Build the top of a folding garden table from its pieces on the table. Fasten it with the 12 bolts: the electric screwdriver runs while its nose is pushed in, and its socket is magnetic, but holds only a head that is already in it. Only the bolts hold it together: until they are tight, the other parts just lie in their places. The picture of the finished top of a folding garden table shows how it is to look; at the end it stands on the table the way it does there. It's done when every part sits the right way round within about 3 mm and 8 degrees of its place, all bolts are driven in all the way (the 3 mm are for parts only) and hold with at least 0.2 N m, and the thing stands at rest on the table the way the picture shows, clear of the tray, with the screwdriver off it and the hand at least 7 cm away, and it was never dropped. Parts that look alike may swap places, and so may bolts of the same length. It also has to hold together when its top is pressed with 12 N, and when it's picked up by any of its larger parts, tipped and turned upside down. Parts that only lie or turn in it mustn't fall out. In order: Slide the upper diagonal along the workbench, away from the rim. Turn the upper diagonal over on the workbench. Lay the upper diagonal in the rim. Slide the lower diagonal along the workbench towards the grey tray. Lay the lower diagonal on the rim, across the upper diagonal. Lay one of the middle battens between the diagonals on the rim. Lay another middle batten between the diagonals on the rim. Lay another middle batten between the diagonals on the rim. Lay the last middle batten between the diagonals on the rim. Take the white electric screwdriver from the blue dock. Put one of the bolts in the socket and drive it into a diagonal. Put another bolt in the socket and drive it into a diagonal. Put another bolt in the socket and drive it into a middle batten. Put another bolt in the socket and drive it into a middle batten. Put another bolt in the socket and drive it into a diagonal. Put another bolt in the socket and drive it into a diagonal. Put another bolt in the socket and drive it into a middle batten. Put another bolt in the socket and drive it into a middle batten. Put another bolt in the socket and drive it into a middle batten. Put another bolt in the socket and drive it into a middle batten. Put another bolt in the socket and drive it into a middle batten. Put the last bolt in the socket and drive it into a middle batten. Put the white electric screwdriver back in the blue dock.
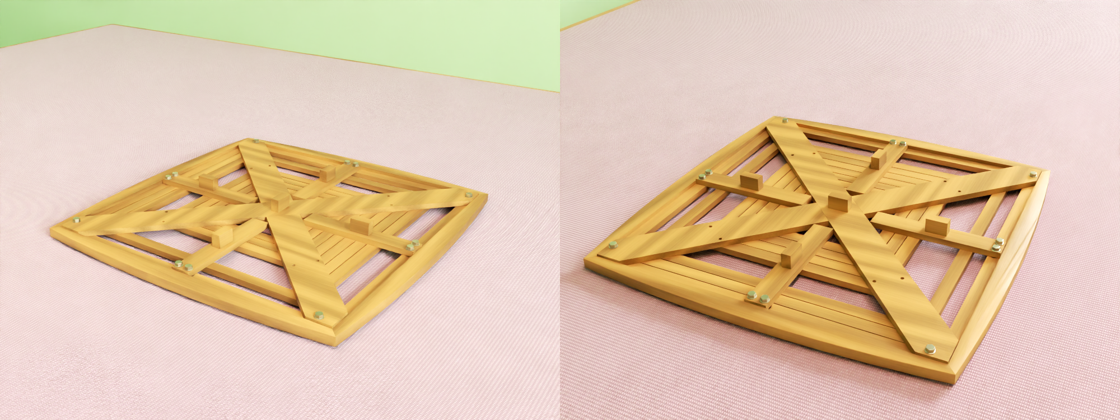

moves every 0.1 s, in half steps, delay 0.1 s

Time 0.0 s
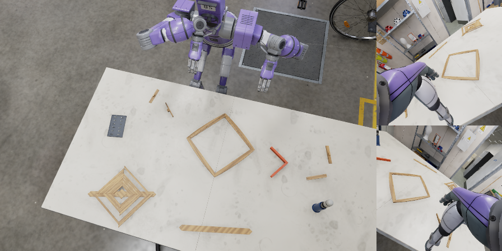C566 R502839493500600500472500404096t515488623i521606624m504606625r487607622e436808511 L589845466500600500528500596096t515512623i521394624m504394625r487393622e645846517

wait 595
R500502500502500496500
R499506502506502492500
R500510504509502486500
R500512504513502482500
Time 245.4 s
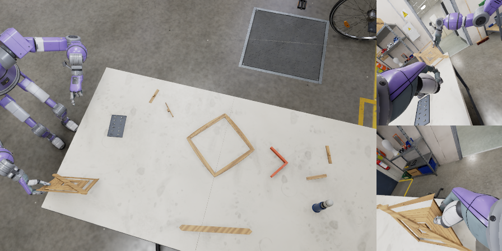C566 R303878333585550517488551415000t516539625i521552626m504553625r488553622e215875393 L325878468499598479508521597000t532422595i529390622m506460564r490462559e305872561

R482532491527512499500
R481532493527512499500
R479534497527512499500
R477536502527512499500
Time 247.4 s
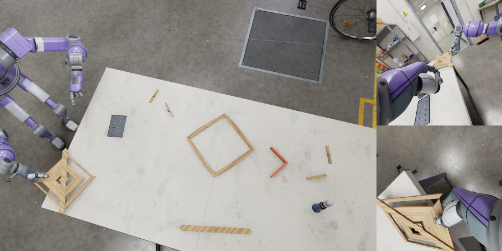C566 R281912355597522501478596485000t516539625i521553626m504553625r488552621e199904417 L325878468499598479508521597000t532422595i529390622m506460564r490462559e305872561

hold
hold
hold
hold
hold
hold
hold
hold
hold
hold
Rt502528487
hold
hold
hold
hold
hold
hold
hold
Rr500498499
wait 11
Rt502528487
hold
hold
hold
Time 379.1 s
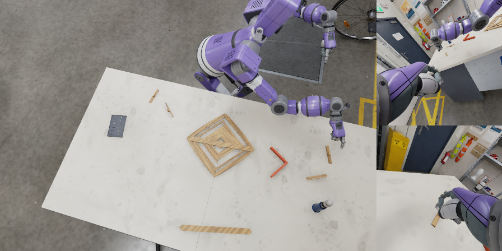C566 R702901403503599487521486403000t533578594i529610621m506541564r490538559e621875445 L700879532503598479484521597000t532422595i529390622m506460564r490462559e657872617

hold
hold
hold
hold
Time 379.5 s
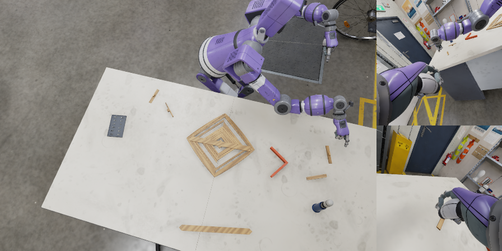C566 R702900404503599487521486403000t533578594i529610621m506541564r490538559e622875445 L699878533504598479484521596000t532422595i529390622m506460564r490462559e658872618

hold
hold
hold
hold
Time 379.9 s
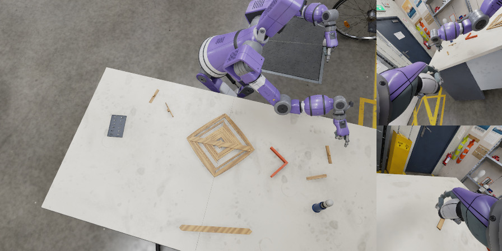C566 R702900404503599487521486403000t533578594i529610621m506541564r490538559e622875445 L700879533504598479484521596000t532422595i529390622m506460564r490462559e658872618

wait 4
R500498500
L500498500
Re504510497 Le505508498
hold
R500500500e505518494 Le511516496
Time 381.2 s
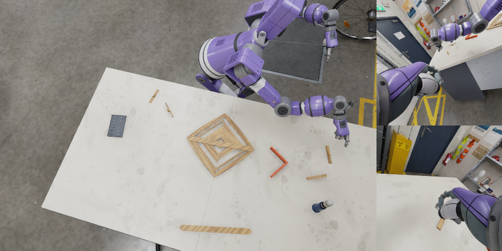C566 R702900404503599487521486403000t533578594i529610621m506541564r490538559e624881443 L700878533504598479484521596000t532422595i529390622m506460564r490462559e662877617

Re511526492 Le520524492
Re512528493 Le521524492
Re513528491 Le522524491
Re514532489 Le525526490
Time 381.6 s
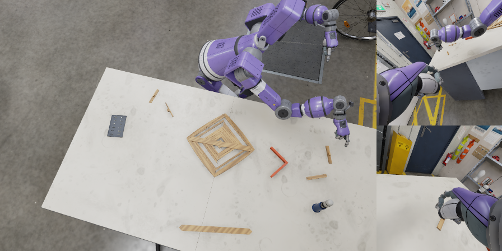C566 R702900404503599487521486403000t533578594i529610621m506541564r490538559e626885442 L700878533504598479484521596000t532422595i529390622m506460564r490462559e665881615

Re516530490 Le526526488
Re516530490 Le526526488
Re516528490 Le526526488
Re516526490 Le524524487
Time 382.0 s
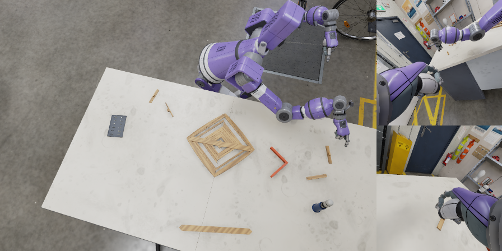C566 R702900404503599487521486403000t533578594i529610621m506541564r490538559e629892440 L700878533504598479484521596000t532422595i529390622m506460564r490462559e670886613

R500500500e515524492 Le524522487
Re515524492 Le522520486
Re514522493 Le521518488
R500500500 L500502500e519516489
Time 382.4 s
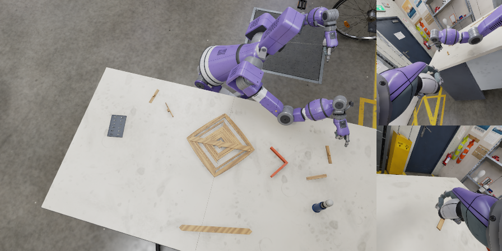C566 R702900404503599487521486403000t533578594i529610621m506541564r490538559e633898437 L700878533504598479484521596000t532422595i529390622m506460564r490462559e676891610

R500502500 L500502500
Re509512495 Le512512493
R500502500 L500502500
hold
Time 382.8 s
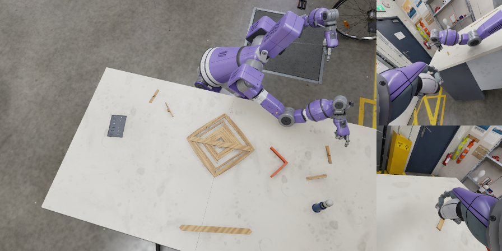C566 R702900404503599487521486403000t533578594i529610621m506541564r490538559e635901436 L700878533504598479484521596000t532422595i529390622m506460564r490462559e678894608

hold
hold
hold
hold
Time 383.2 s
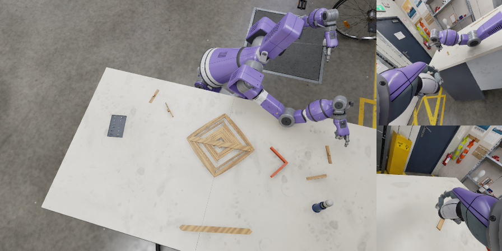C566 R702900404503599487521486403000t533578594i529610621m506541564r490538559e635901436 L700878533504598479484521596000t532422595i529390622m506460564r490462559e678894608

hold
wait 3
Re496496494
Re492490485
Re488486479
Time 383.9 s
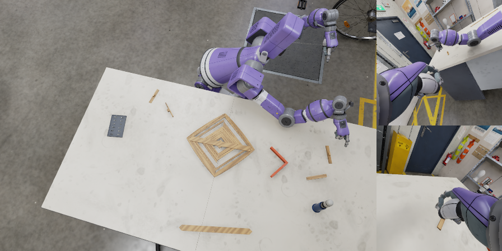C566 R702900404503599486521486403000t533578594i529610621m506541564r490538559e634900435 L700879533504598479484521596000t532422595i529390622m506460564r490462559e678894608

hold
hold
hold
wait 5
Re497494492
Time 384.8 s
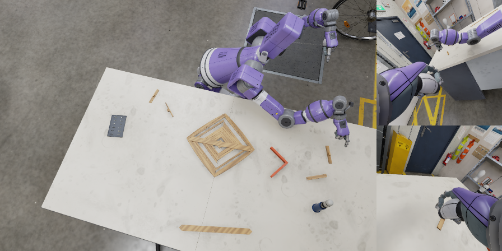C566 R702900404503599487521486403000t533578594i529610621m506541564r490538559e633899433 L700879533504598479484521596000t532422595i529390622m506460564r490462559e678894608

Re488482479
Re482472467
Re481466466
R500500500e481462466
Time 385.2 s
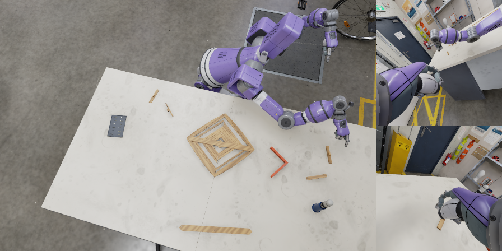C566 R702900404503599486521486403000t533578594i529610621m506541564r490538559e630894428 L700879533504598479484521596000t532422595i529390622m506460564r490462559e678894608

Re479456470
Re482456474
Re483456476
Re486466482
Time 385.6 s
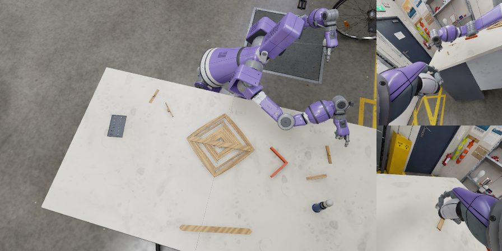C566 R702900404503599486521486403000t533578594i529610621m506541564r490538559e626885422 L700879533504598479484521596000t532422595i529390622m506460564r490462559e678894608

hold
hold
hold
hold
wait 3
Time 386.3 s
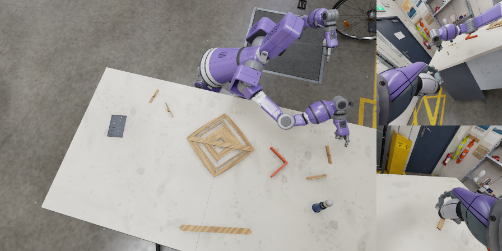C566 R702900404503599487521486403000t533578594i529610621m506541564r490538559e626883421 L700879533504598479484521596000t532422595i529390622m506460564r490462559e678894608

hold
R489500495
R470500484498502499500
R448500471498504499500
R426500456498506499500
R410500448497508501500
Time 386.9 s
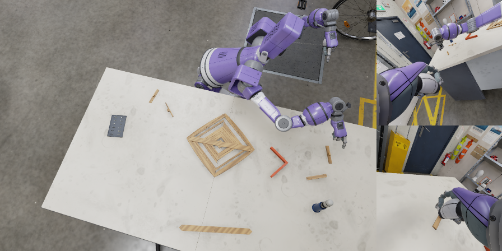C566 R695900400504599485520485403000t533578594i529610621m506541564r490538559e617885415 L700879533504598479484521596000t532422595i529390622m506460564r490462559e678894608

R404502445496508500500
R401502444496508500500e407500458
R401500442497506501500
R400500439497506501500
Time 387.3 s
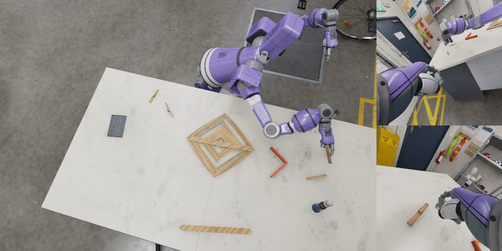C566 R674900388503598482514482403000t533578594i529610621m506541564r490538559e598886407 L700879533504598479484521596000t532422595i529390622m506460564r490462559e678894608

R402500440497508501500
R402502440496508500500
R401504442496508500500
R401504442497508501500
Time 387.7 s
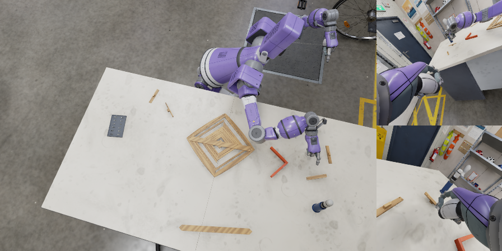C566 R654900376503598479510479403000t533578594i529610621m506541564r490538559e577884403 L700879533504598479484521596000t532422595i529390622m506460564r490462559e678894608

R403502443497508501500
R401500442496508500500
R402500445496506500500
R402500445496506498500
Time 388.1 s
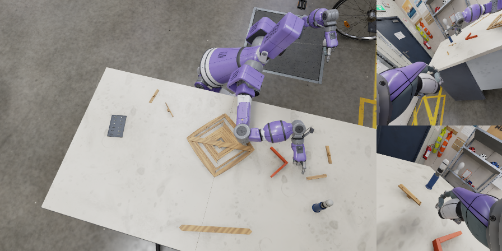C566 R633901364501597476504476403000t533578594i529610621m506541564r490538559e555877405 L700879533504598479484521596000t532422595i529390622m506460564r490462559e678894608

R402498445498508499500
R402498445497508501500e425460533
R401500442496508500500
R400502439496508500500
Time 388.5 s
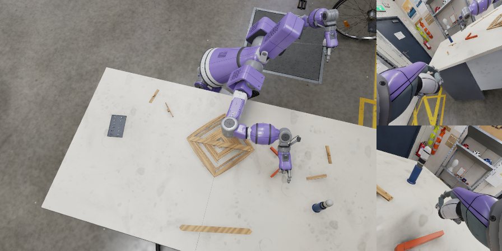C566 R613901352500597474499474403000t533578594i529610621m506541564r490538559e539868412 L700879533504598479484521596000t532422595i529390622m506460564r490462559e678894608

R399502437496508500500
R405502439496506500500
R401502442496508500500
R402502445496508500500e467488527
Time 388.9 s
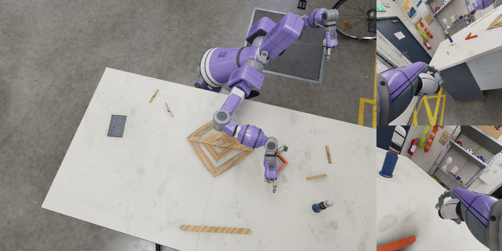C566 R592901339499596471494471404000t533578594i529610621m506541564r490538559e530862419 L700879533504598479484521596000t532422595i529390622m506460564r490462559e678894608

R405500444496508500500
R405498444496506500500
R403498443496506500500
R401498442495508502500
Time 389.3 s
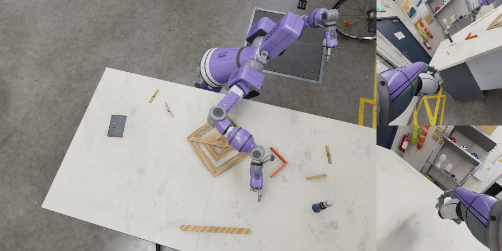C566 R572901327497595469490469406000t533578594i529610621m506541564r490538559e525860423 L700879533504598479484521596000t532422595i529390622m506460564r490462559e678894608

R406500442495508502500
R408500443495508502500
R407502445496508500500e506516492
R408502447496508500500
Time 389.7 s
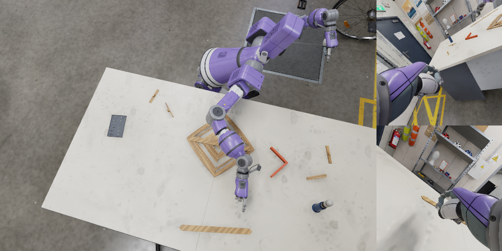C566 R552901315494594466485466407000t533578594i529610621m506541564r490538559e526862422 L700879533504598479484521596000t532422595i529390622m506460564r490462559e678894608

R407500449496508500500
R414510452495506502500
R434532462495504502500
R455552474497504501500
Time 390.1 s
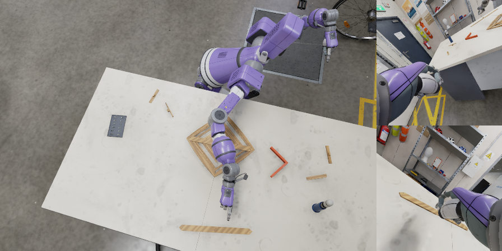C566 R533903305492593464480463409000t533578594i529610621m506541564r490538559e530866418 L700879533504598479484521596000t532422595i529390622m506460564r490462559e678894608

R481556489
R495546497
R500524500
hold
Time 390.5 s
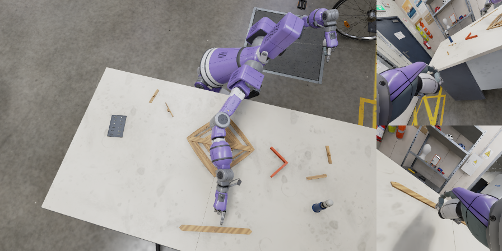C566 R529913303492593463479463410000t533578594i529610621m506541564r490538559e531868417 L700879533504598479484521596000t532422595i529390622m506460564r490462559e678894608

hold
hold
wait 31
B500495500
B501487500
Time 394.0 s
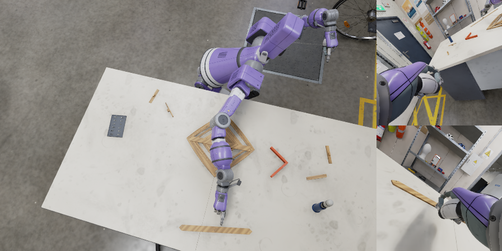C566 R529913303492593463479463410000t533578594i529610621m506541564r490538559e531868416 L700879533504598479484521596000t532422595i529390622m506460564r490462559e678894608

R499504497 B502480500
B503477500
B502480500
B501488500
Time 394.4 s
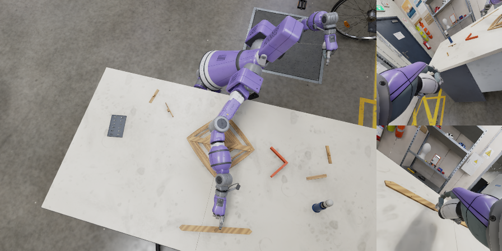C566 R527913294492593464479463410000t533578594i529610621m506541564r490538559e529868408 L697879525504598479484521596000t532422595i529390622m506460564r490462559e676894600

hold
hold
hold
hold
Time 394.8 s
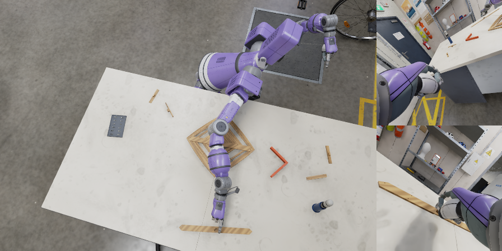C566 R526913293492593463479463410000t533578594i529610621m506541564r490538559e528868407 L697879523504598479484521596000t532422595i529390622m506460564r490462559e675894599

hold
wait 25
R497502501
R491508500
R487516500
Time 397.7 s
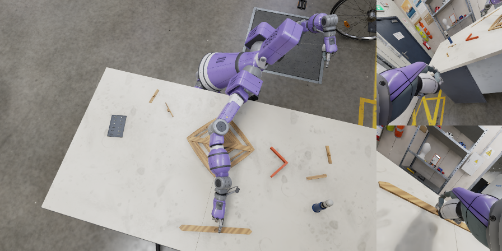C566 R526913293492593463479463410000t533578594i529610621m506541564r490538559e528868407 L697879523504598479484521596000t532422595i529390622m506460564r490462559e675894599

R491526500
R497532501
R502534501
R501528503
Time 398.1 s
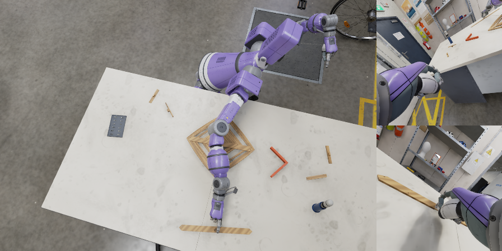C566 R524919293492593463479463410000t533578594i529610621m506541564r490538559e529870406 L697879523504598479484521596000t532422595i529390622m506460564r490462559e675894599

R499516502
hold
hold
hold
